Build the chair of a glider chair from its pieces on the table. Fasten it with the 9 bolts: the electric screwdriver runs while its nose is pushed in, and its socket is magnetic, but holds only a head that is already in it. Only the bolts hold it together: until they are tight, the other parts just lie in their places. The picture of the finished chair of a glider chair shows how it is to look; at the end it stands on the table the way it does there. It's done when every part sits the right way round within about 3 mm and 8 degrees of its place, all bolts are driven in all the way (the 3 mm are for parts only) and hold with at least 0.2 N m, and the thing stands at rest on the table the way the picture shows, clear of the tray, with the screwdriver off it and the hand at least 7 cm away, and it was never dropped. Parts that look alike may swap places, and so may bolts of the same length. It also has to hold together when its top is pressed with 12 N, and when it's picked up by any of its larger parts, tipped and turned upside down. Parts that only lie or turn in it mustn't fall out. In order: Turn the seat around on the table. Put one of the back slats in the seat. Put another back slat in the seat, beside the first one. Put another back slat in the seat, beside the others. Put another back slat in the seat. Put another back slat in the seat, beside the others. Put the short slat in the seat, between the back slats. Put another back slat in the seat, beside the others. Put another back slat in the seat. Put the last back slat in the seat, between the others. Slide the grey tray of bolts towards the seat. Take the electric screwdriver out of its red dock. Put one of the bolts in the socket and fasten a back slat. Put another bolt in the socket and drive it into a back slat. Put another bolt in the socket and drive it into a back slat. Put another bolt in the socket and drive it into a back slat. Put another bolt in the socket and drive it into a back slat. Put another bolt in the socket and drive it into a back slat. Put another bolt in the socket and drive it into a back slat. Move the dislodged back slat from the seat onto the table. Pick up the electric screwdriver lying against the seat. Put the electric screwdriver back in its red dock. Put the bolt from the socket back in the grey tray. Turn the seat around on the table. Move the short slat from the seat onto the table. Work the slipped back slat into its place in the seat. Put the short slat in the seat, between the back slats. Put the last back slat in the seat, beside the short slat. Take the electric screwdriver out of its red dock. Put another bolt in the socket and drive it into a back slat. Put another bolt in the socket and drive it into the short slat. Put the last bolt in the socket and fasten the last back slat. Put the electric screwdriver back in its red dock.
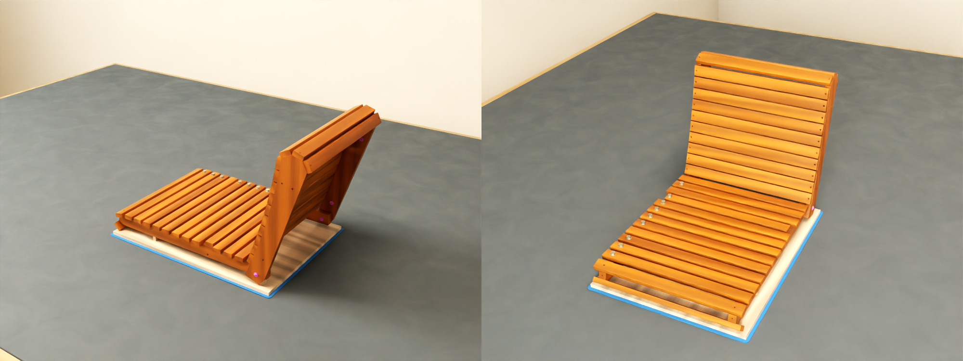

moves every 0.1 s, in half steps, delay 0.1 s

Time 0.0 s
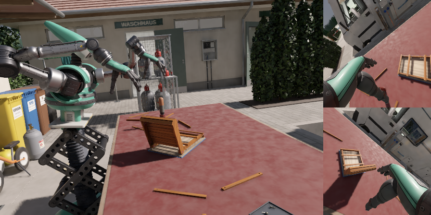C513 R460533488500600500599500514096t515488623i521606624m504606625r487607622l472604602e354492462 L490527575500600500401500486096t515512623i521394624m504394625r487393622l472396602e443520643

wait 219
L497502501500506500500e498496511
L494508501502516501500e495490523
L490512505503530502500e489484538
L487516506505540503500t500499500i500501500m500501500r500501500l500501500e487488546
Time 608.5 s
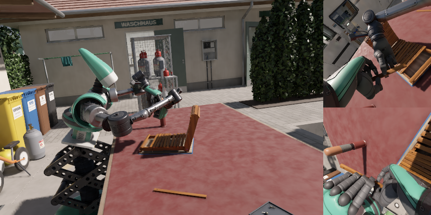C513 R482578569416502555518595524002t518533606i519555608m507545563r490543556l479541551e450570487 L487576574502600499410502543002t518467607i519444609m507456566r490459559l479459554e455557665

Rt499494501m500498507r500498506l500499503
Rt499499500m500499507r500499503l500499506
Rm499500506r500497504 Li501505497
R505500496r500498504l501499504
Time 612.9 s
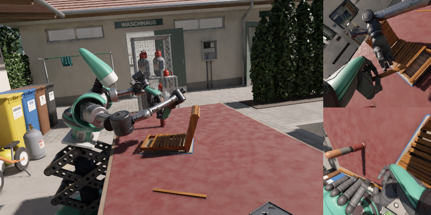C513 R486578566416502555518595524013t517528606i517567608m506543574r490540566l479539559e451570488 L487576573502600499410502543002t517467608i519444608m507456566r490459559l479459554e455557665

Lt501495497
Li501504498
hold
R509500494 Lt500495497
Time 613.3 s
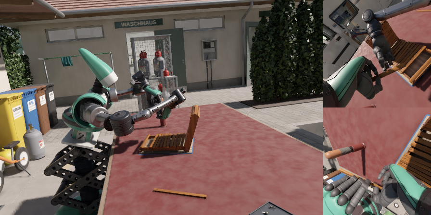C513 R486578566416502555518595524013t517528606i517567608m506543574r490540566l479539559e451570488 L487576573502600499410502543002t518467608i519444608m507456566r490459559l479459554e455557665

R523500484
R536488471502500494500
R542472461502500487500 L500500500
R532464454504500469500 L497504493498498499500
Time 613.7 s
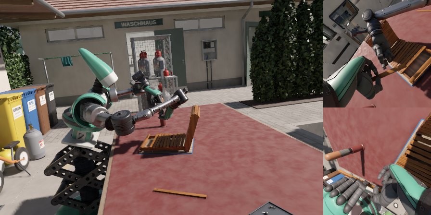C513 R490578563416503555519595524013t517528606i517567608m506543574r490540566l479539559e453570490 L487576574502600499410502543002t518467607i519444608m507456566r490459559l479459554e455557665

R513468451503502452500 L492512483496496499500
R498476448499502440500 L488520471493494503500
R495484446494502436500e440476449 L485526461491494503500
R496490447488500437500 L482534450488492504500
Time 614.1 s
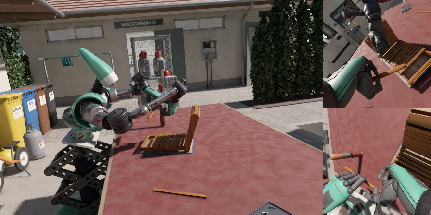C513 R495573554421526556546585525013t517528606i517567608m506543574r490540566l479539559e448567485 L486578570501600496409503541002t518467607i519444608m507456566r490459559l479459554e456558664

R497492446484500437500 L478540442485490505500
R500494445477500440500 L475546436482488505500
R501492443475498440500 L476546431481486507500
R502490446471496443500 L476546431481486507500e504524457
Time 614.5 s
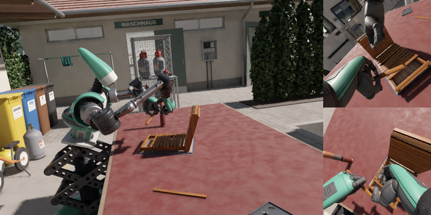C513 R495572542441562551578560517013t517528606i517567608m506543574r490540566l479539559e436563477 L482586559498599487406503535002t518467607i519444608m507456566r490459559l479459554e457562657

R502490449467494445500 L476544434482488505500e504502462
R502488453465494451500 L477542440483488503500e501480469
R500490460465494455500 L480538446485490505500e498468470
R500490467469494460500 L485538457488492504500e498470475
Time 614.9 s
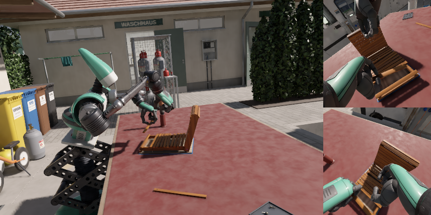C513 R497572531468589532595530511013t517528606i517567608m506543574r490540566l479539559e426562472 L478595545496597475403503526002t518467607i519444608m507456566r490459559l479459554e458564649

R499494473470494466500 L488540468491494503500
R499498480473494472500 L493540481494494501500e500508486
R500500486477494477500 L497538491
R499506490482496484500 L498530496
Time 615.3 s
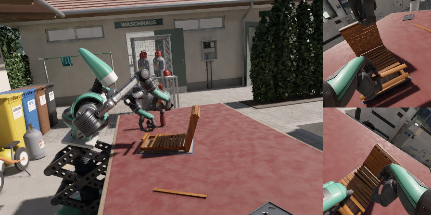C513 R498571524491599511599508511013t517528606i517567608m506543574r490540566l479539559e419561469 L475603538495595468402502521002t518467607i519444608m507456566r490459559l479459554e457561645

R497514493487496487500 L498526499499500502500
R498512496493498493500 L500516500
hold
hold
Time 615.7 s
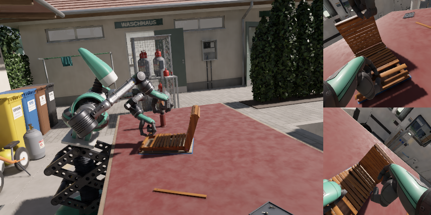C513 R498573522500600501599500513013t517528606i517567608m506543574r490540566l479539559e415561468 L475608537495594468402502520002t518467607i519444608m507456566r490459559l479459554e457564644

R499500502500500500500 L500498500
hold
hold
R500498500
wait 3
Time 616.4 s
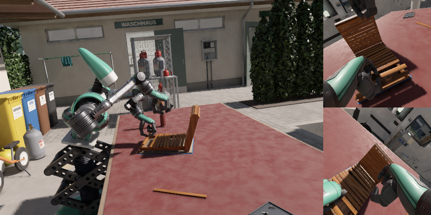C513 R498573522500600501599500513013t517528606i517567608m506543574r490540566l479539559e415561468 L475608537495594468402502520002t518467607i519444608m507456566r490459559l479459554e457564644

hold
hold
Lt501495497
hold
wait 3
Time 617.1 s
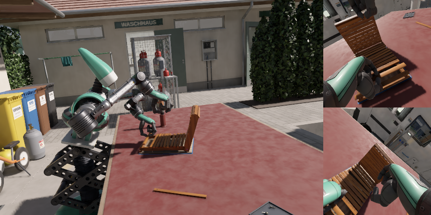C513 R498573522500600501599500513013t517528606i517567608m506543574r490540566l479539559e415561468 L475608537495594468402502520002t518467607i519444609m507456566r490459559l479459554e457564644

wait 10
Lt500495497
hold
hold
hold
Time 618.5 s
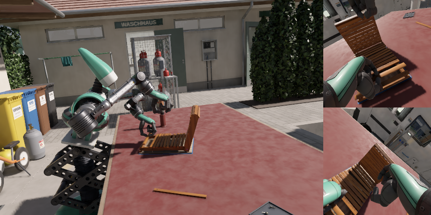C513 R498573522500600501599500513013t517528606i517567608m506543574r490540566l479539559e415561468 L475608537495594468402502520002t518467607i519444609m507456566r490459559l479459554e457564644

hold
L500502500
L500508500503496499500
L498512499503492499500
L498512499503494499500
L498512499
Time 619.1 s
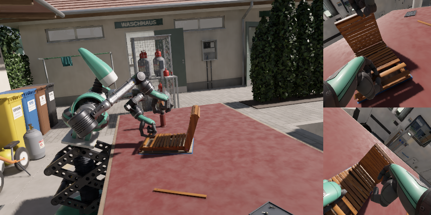C513 R498573522500600501599500513013t517528606i517567608m506543574r490540566l479539559e415561468 L475610537496595469402502518002t518467607i519444609m507456566r490459559l479459554e457564643

L500510500
L500506500
L500504500
hold
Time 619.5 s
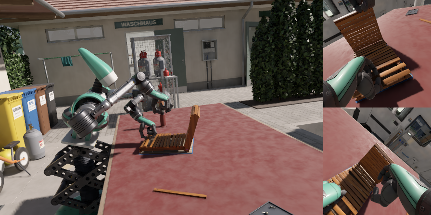C513 R498573522500600501599500513013t517528606i517567608m506543574r490540566l479539559e415561468 L475612537496595469401502517002t518467607i519444609m507456566r490459559l479459554e457565642

L499502502502500501500
L499500502503500499500
hold
hold
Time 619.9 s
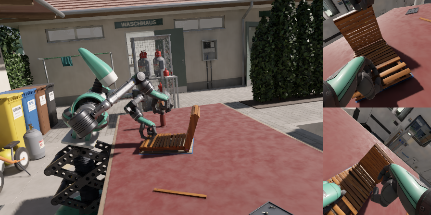C513 R498573522500600501599500513013t517528606i517567608m506543574r490540566l479539559e415561468 L475612537496595470401501517002t518467607i519444609m507456566r490459559l479459554e457565642

hold
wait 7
Lt499496498
hold
hold
